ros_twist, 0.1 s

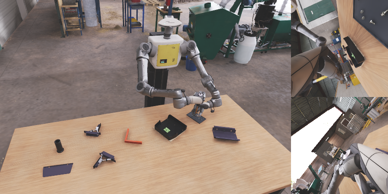R 650 84 1078, -64 77 4, 77 64 2, 0, tips 22 61 117, 21 38 77, 6 37 76, -10 33 70. L 693 35 887, 65 -72 -24, 74 68 -4, 0, tips 19 -45 123, 20 -56 124, 7 -48 68, -11 -46 61. Base. Camera 1674 -729 1892, -77 26 -58, 29 95 4

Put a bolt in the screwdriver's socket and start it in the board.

right_twist: {linear: {x: 0.000, y: 0.000, z: 0.000}, angular: {x: 0.00, y: 0.00, z: 0.00}}
right_gripper: {position: 0.000}
right_thumb: {thumb_x: 0.000, thumb_y: 0.000, thumb_z: 0.000}
right_index: {index_x: 0.000, index_y: 0.000, index_z: 0.000}
right_middle: {middle_x: 0.000, middle_y: 0.000, middle_z: 0.000}
right_ring: {ring_x: 0.000, ring_y: 0.000, ring_z: 0.000}
left_twist: {linear: {x: 0.001, y: -0.001, z: 0.008}, angular: {x: 0.00, y: 0.00, z: 0.00}}
left_gripper: {position: 0.000}
left_thumb: {thumb_x: 0.000, thumb_y: 0.000, thumb_z: 0.000}
left_index: {index_x: 0.000, index_y: 0.000, index_z: 0.000}
left_middle: {middle_x: 0.000, middle_y: 0.000, middle_z: 0.000}
left_ring: {ring_x: 0.000, ring_y: 0.000, ring_z: 0.000}
cmd_vel: {linear: {x: 0.000, y: 0.000}, angular: {z: 0.00}}
